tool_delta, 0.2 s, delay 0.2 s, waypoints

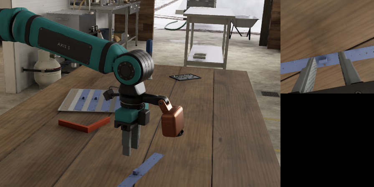R -11 436 945, -1 100 1, 43 -1 90, 40. Base. Camera 502, 1 29 96, 100 -3 0

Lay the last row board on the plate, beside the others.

R475484523500500502500 B500500500
